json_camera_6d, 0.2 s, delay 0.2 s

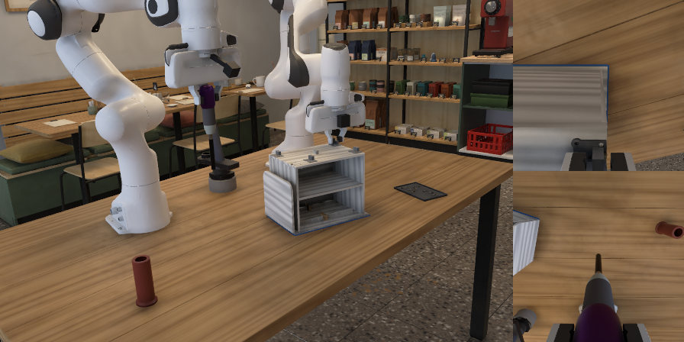R -114 -171 1141, 6 95 29, -71 25 -66, 36. L 246 -100 1525, 6 95 30, 90 -18 40, 18. Camera 1343, -6 -95 -30
{"right": {"position": [-0.114, -0.171, 1.141], "rotation": [0.699, 0.168, -0.695, -0.712, 0.249, -0.657], "gripper": 0.036}, "left": {"position": [0.246, -0.100, 1.525], "rotation": [-0.433, -0.244, 0.868, 0.899, -0.178, 0.399], "gripper": 0.018}}

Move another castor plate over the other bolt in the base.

{"right": {"position": [-0.114, -0.172, 1.140], "rotation": [0.699, 0.168, -0.695, -0.712, 0.246, -0.657], "gripper": 0.027}, "left": {"position": [0.243, -0.117, 1.516], "rotation": [-0.433, -0.244, 0.868, 0.900, -0.179, 0.399], "gripper": 0.018}}
